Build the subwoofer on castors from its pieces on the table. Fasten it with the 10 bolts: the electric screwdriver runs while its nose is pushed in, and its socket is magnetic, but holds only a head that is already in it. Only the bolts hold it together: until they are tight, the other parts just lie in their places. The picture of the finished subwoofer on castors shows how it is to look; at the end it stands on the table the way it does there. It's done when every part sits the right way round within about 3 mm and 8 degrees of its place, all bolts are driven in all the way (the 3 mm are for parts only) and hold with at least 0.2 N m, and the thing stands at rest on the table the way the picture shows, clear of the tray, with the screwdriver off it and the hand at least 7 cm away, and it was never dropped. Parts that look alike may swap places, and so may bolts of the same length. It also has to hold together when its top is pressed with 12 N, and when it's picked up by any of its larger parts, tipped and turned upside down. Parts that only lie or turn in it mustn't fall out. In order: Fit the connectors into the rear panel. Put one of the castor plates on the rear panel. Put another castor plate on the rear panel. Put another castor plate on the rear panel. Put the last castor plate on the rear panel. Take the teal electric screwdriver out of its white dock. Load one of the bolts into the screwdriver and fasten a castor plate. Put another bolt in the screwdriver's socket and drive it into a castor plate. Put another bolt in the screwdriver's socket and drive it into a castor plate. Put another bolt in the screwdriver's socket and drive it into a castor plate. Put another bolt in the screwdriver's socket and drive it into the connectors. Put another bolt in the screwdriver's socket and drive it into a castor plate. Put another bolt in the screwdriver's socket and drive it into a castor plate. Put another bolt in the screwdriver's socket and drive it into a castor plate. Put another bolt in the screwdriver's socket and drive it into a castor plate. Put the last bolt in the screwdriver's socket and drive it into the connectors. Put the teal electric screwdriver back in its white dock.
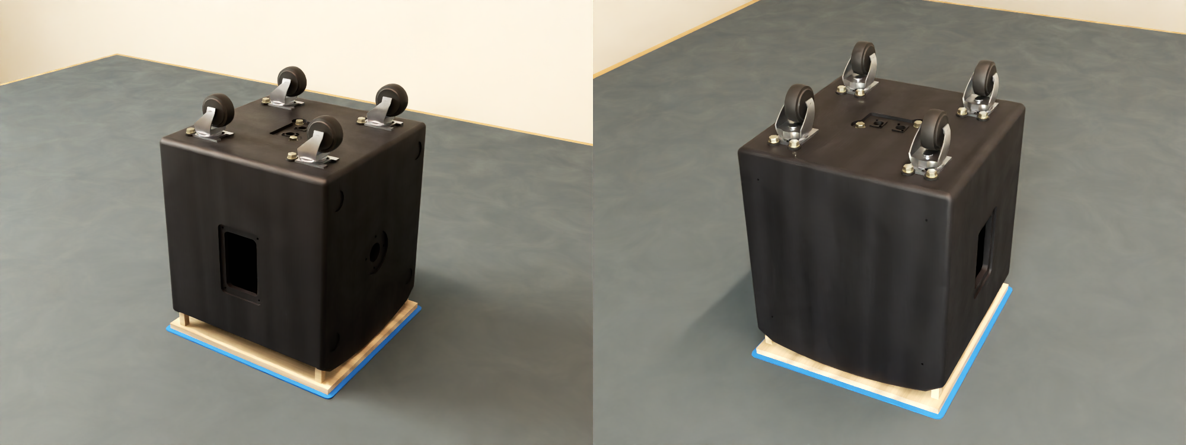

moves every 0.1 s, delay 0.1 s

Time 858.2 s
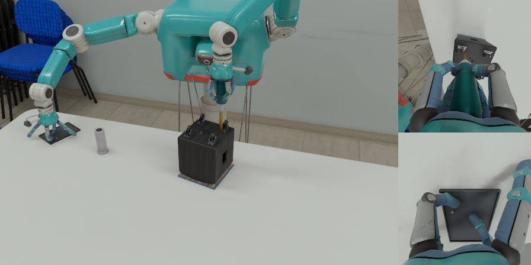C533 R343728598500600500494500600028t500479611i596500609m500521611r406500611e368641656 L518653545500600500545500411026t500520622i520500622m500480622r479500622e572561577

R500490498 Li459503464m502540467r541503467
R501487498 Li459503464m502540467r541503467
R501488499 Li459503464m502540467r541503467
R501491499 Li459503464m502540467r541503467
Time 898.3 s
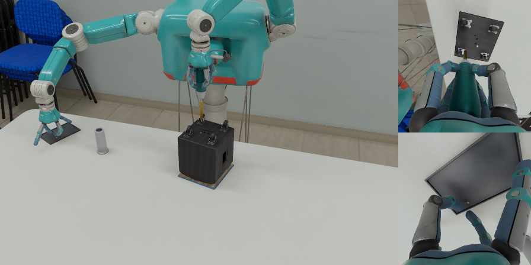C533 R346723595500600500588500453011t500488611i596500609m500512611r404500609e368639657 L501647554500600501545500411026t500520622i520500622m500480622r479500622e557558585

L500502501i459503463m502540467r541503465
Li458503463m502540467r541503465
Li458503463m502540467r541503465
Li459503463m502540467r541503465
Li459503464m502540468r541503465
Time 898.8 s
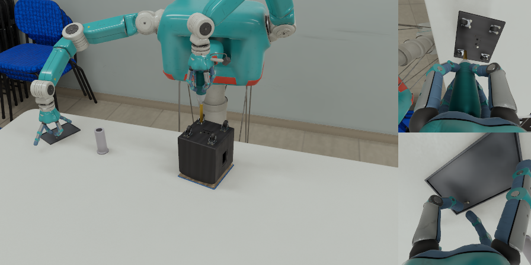C533 R346723595500600500588500453011t500488611i596500609m500512611r404500609e368639657 L501648554500600501545500411026t500520622i520500622m500480622r479500622e556559585

Li459503463m502540467r541503465
Li458503463m502540467r541503465
Li458503463m502540467r541503465
Li459503463m502540467r541503465
Li459503464m502540468r541503465
Li459503463m502540467r541503465
Li458503463m502540467r541503465
Li458503463m502540467r541503465
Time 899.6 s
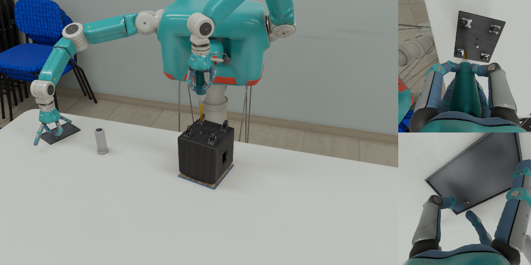C533 R346723595500600500588500453011t500488611i596500609m500512611r404500609e368639657 L501648554500600500545500411026t500520622i520500622m500480622r479500622e556559585

Li459503463m502540467r541503465
Li459503464m502540468r541503465
Li459503463m502540467r541503465
Li458503463m502540467r541503465
Li458503463m502540467r541503465
Li459503463m502540467r541503465
L500498501i459503464m502540468r541503465
L500499502i459503463m502540467r541503465
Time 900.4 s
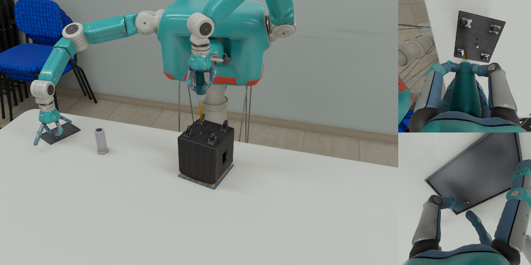C533 R346723595500600500588500453011t500488611i596500609m500512611r404500609e368639657 L501648554500600500545500411026t500520622i520500622m500480622r479500622e556559585

L500501503i458503463m502540467r541503465
L500502502i458503463m502540467r541503465
L500503501i458503463m502540467r541503465
L500498501i459503464m502540468r541503465
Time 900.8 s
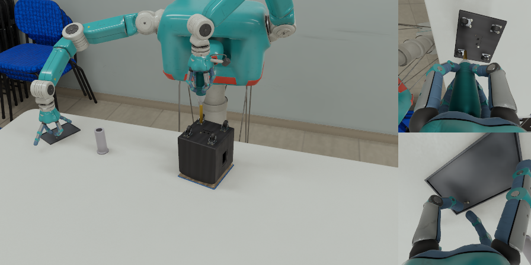C533 R346723595500600500588500453011t500488611i596500609m500512611r404500609e368639657 L501650555500600500545500411026t500520622i520500622m500480622r479500622e556559585

L501497501i459503464m502540468r541503465
Li458503463m502540467r541503465
Li458503463m502540467r541503465
Li458503463m502540467r541503465
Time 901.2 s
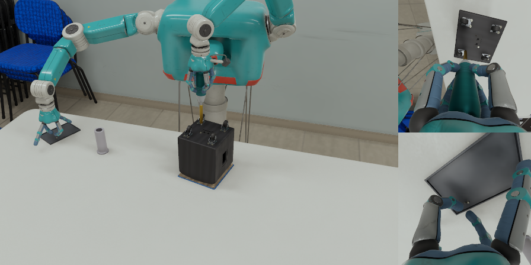C533 R346723595500600500588500453011t500488611i596500609m500512611r404500609e368639657 L501650555500600501545500411026t500520622i520500622m500480622r479500622e556559585

Li459503464m502540468r541503465
Li459503464m502540468r541503466
Li458503463m502540467r541503465
Li458503463m502540468r541503465
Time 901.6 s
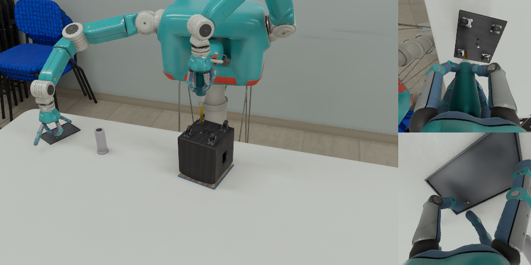C533 R346723595500600500588500453011t500488611i596500609m500512611r404500609e368639657 L501650555500600500545500411026t500520622i520500622m500480622r479500622e556559585

L500497501i458503463m502540467r541503465
Li459503463m502540467r541503465
Li459503464m502540468r541503466
Li458503463m502540467r541503465
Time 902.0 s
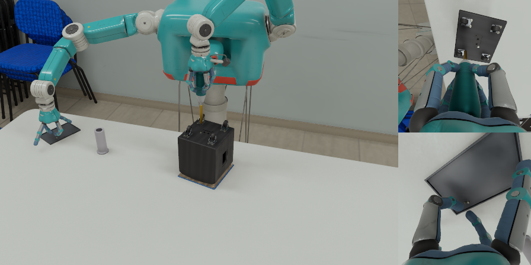C533 R346723595500600500588500453011t500488611i596500609m500512611r404500609e368639657 L501650555500600500545500411026t500520622i520500622m500480622r479500622e556559585

Li458503463m502540467r541503465
Li458503463m502540467r541503465
Li459503464m502540468r541503465
Li459503464m502540468r541503465
